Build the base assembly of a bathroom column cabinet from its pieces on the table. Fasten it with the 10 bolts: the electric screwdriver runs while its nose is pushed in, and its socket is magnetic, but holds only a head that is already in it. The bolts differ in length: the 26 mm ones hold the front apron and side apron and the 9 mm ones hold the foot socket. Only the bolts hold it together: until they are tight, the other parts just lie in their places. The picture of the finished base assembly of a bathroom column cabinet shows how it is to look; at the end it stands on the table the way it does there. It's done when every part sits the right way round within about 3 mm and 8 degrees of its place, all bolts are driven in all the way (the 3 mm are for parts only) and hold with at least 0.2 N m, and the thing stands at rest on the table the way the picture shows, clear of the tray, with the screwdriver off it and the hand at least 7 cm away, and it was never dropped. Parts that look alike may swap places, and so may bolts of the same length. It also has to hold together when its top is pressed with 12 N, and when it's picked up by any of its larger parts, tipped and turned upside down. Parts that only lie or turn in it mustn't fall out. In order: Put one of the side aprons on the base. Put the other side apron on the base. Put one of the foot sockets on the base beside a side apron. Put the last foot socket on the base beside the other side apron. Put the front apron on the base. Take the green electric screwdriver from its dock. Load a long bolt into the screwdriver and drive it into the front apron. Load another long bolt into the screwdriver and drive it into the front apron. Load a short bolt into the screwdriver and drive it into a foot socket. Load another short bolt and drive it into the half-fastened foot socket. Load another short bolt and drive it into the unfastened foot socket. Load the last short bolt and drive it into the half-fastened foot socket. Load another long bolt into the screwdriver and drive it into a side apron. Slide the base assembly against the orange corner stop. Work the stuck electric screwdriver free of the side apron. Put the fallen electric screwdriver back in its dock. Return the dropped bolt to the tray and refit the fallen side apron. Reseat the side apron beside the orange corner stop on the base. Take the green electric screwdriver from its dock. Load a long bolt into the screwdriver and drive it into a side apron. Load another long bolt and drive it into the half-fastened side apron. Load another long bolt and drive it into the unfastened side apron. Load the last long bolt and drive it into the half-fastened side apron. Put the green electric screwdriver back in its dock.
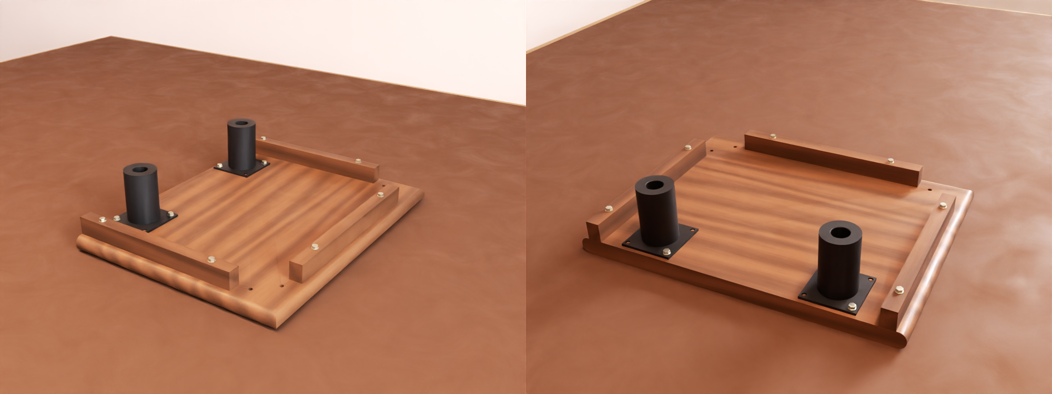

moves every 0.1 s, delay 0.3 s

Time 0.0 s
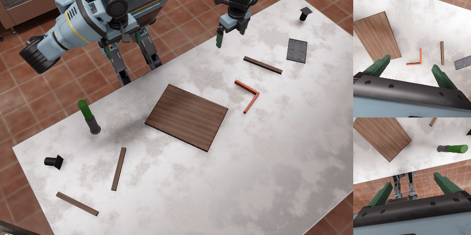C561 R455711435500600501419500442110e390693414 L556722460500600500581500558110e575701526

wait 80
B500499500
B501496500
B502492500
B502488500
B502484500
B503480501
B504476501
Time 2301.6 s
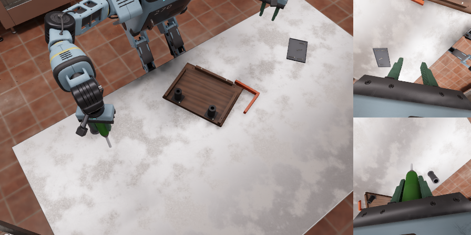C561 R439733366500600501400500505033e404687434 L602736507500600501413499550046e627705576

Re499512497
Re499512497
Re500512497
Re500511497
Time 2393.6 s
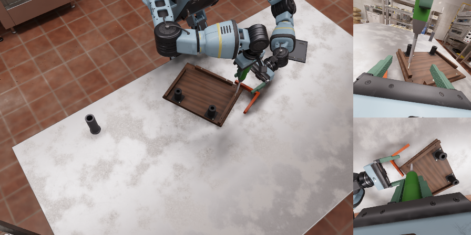C561 R571748438497600506419501442033e495698438 L577776444420518443442499582100e636762550

hold
hold
hold
hold
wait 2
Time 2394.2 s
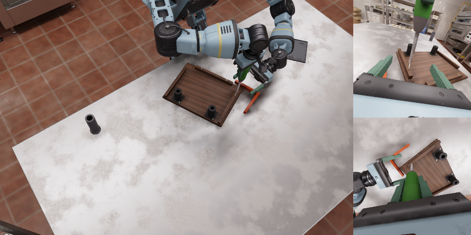C561 R571748438497600506419501442033e495698438 L576777443420518443442500582100e635763550

hold
hold
hold
hold
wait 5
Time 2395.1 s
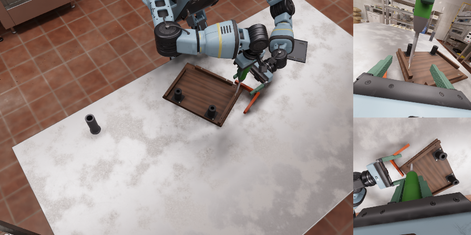C561 R571748438497600506419501442033e495698438 L576777443420518443442500582100e635763550

hold
hold
hold
hold
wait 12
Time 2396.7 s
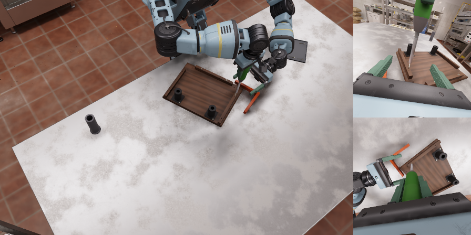C561 R571748438497600506419501442033e495698438 L576777443420518443442500582100e635763550

hold
hold
hold
hold
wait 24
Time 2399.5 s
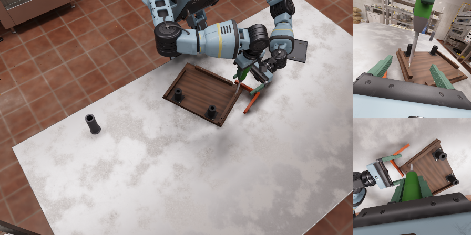C561 R571748438497600506419501442033e495698438 L576777443420518443442500582100e635763550

hold
hold
hold
hold
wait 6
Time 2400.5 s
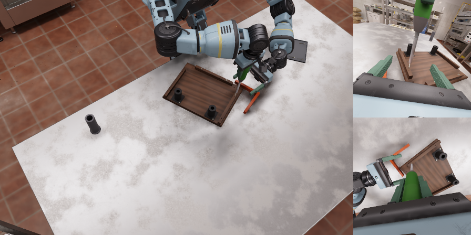C561 R571748438497600506419501442033e495698438 L576777443420518443442500582100e635763550

hold
hold
hold
hold
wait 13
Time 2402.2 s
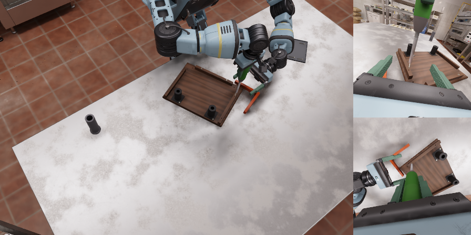C561 R571748438497600506419501442033e495698438 L576777443420518443442500582100e635763550

hold
hold
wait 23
R500500500
R500502501499500500500
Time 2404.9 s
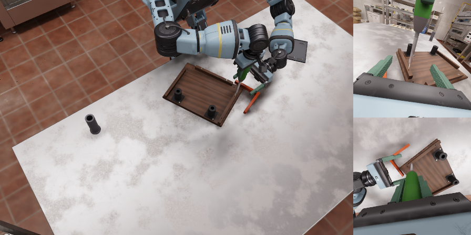C561 R571748438497600506419501442033e495698438 L576777443420518443442500582100e635763550

R499503502
R498503502499500499500
R498503501
hold
R500499500
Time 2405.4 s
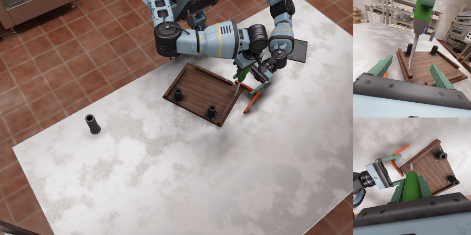C561 R570749438497600504419500442033e495699437 L576777443420518443442500582100e635763550

hold
hold
hold
hold
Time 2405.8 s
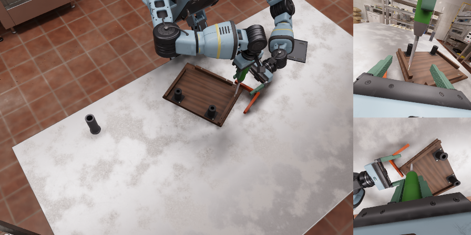C561 R570750438498600504419501442033e494699437 L576777443420518443442500582100e635763550

hold
hold
hold
hold
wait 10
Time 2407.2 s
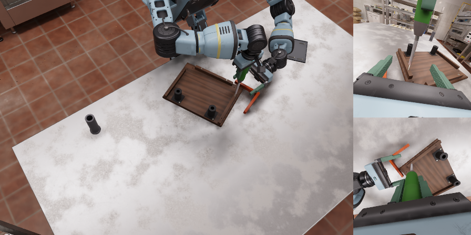C561 R570750438498600504419501442033e494699437 L576777443420518443442500582100e635763550

hold
hold
hold
hold
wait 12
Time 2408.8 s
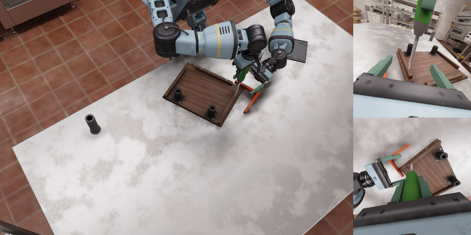C561 R570750438498600504419501442033e494699437 L576777443420518443442500582100e635763550

hold
hold
hold
hold
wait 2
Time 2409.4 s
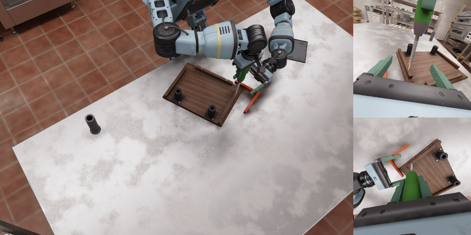C561 R570750438498600504419501442033e494699437 L576777443420518443442500582100e635763550

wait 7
R500499501
R500499502
hold
hold
hold
R501500500
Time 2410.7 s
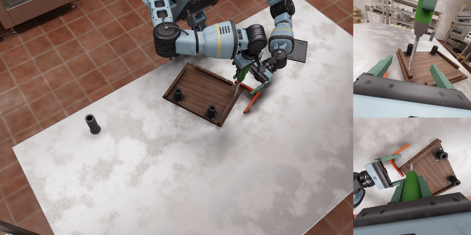C561 R570750439498600504419501442033e494699437 L576777443420518443442500582100e635763550

R501502501
R500503501
R500499500
hold
hold
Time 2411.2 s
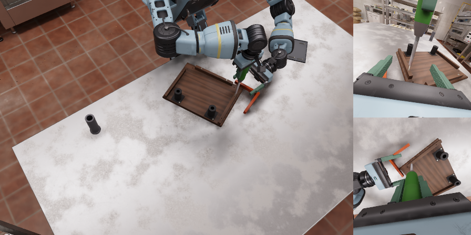C561 R570750439498600504419500442033e495699437 L576777443420518443442500582100e635763550

hold
hold
hold
hold
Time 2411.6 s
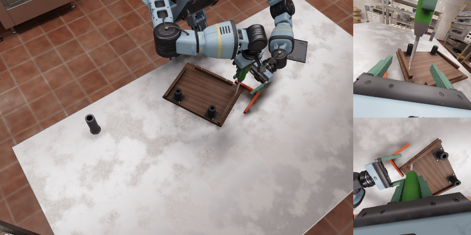C561 R571750439498600504419501442033e495699437 L576777443420518443442500582100e635763550

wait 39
R499499501
R499498501
R499498500
R499498500
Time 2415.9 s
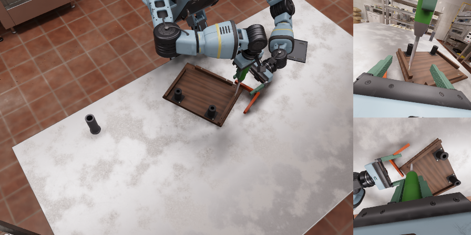C561 R570750439498600504419501442033e495699437 L576777443420518443442500582100e635763550

hold
R500499500
R500500500
R500502500
R500504500
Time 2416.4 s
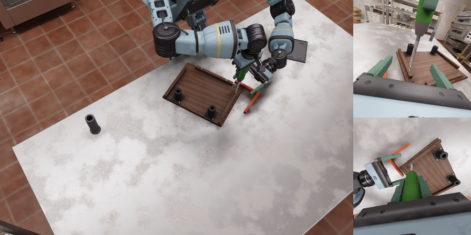C561 R570750439498600504419501442033e494699437 L576777443420518443442500582100e635763550

R500505500
R500499500
hold
hold
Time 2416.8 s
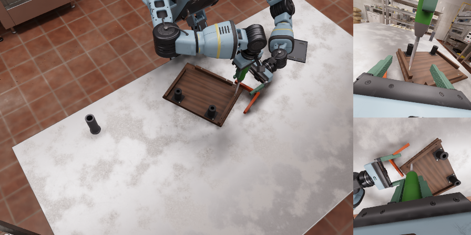C561 R570750439498600504419501442033e494700437 L576777443420518443442500582100e635763550

R500499500
hold
hold
hold
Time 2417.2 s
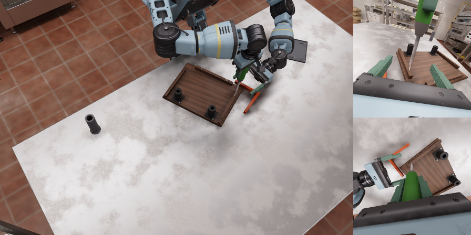C561 R570750439498600504419501442033e494699437 L576777443420518443442500582100e635763550

hold
hold
hold
hold
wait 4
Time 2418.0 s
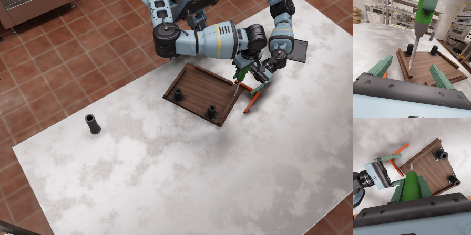C561 R570750439498600504419501442033e494699437 L576777443420518443442500582100e635763550

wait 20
R500499499
hold
hold
hold
R500499500
R500500499
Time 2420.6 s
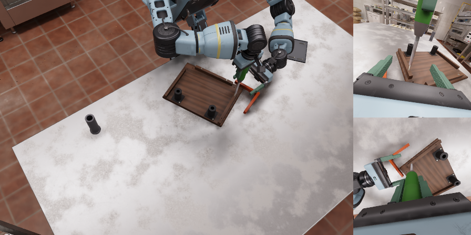C561 R570750439498600504419501442033e494699437 L576777443420518443442500582100e635763550

R500501499
R500502500
R500503500
R500504500
R500504500
R500503500
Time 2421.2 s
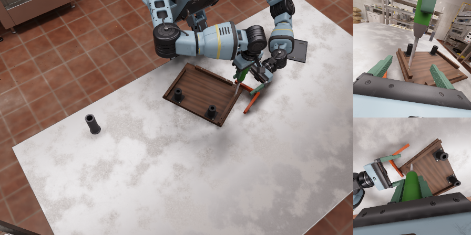C561 R570751438498600504419501442033e494700437 L576777443420518443442500582100e635763550

R500504501
R500505501
R499505501
R499503500
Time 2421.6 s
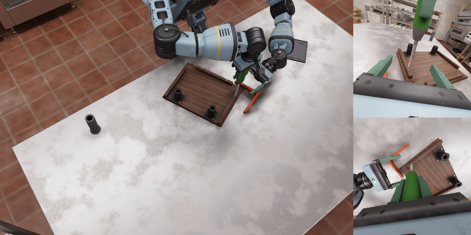C561 R570753438498600504419501442033e494701437 L576777443420518443442500582100e635763550

R500499500
R500499500
hold
hold
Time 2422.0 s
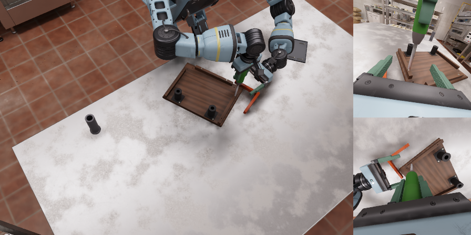C561 R570755439498600504419501442033e494702437 L576777443420518443442500582100e635763550

hold
hold
hold
hold
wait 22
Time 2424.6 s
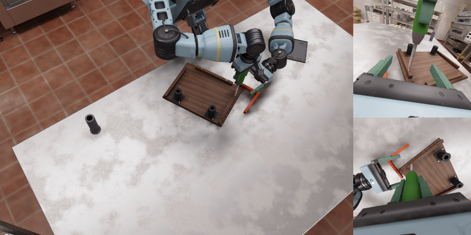C561 R570755439498600504419501442033e494702437 L576777443420518443442500582100e635763550

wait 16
R499500500
R499503500
R499505500
R500506500
R500505500500500501500
hold
R499505500
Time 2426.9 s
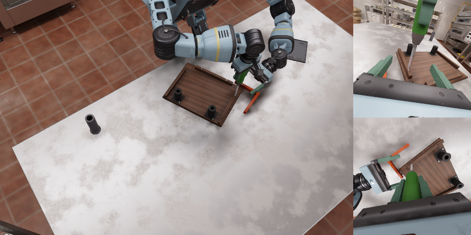C561 R570755439498600504419501442033e494702437 L576777443420518443442500582100e635763550

hold
hold
R499505500
hold
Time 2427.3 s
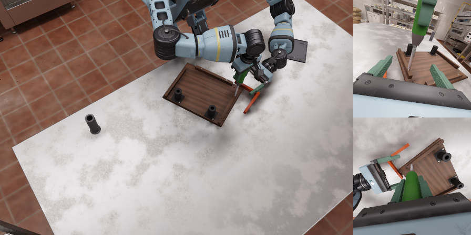C561 R570756439498600504419501442033e494702437 L576777443420518443442500582100e635763550

hold
R499506500
hold
hold
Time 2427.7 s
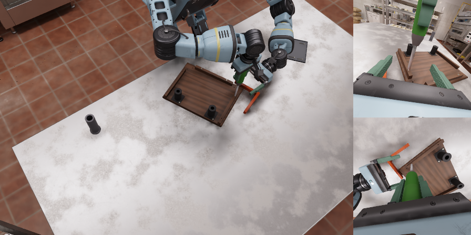C561 R570756439498600504419501442033e494702437 L576777443420518443442500582100e635763550

hold
hold
hold
hold
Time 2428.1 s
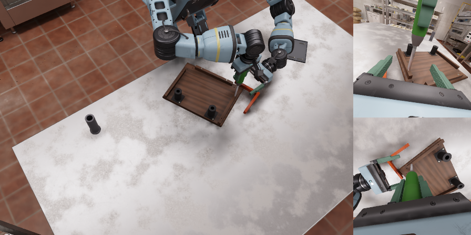C561 R570756439498600504419501442033e494703437 L576777443420518443442500582100e635763550

hold
hold
Re502530499
hold
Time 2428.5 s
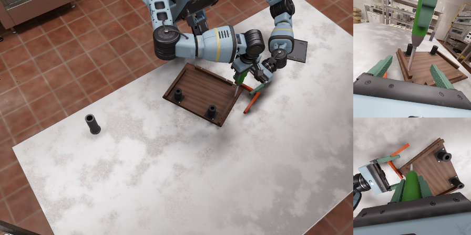C561 R570756439498600504419501442033e494703437 L576777443420518443442500582100e635763550

hold
hold
hold
hold
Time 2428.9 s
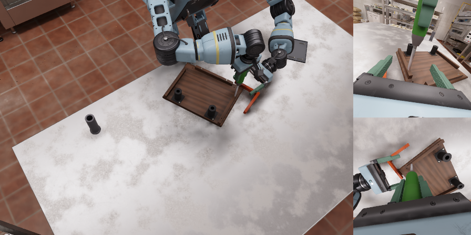C561 R570756439498600504419501442033e494710437 L576777443420518443442500582100e636763550

hold
hold
hold
hold
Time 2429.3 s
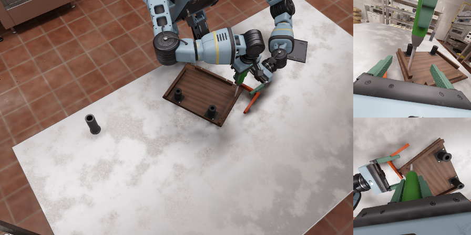C561 R570756439498600504419501442033e494710437 L576777443420518443442500582100e636763550

hold
hold
hold
hold
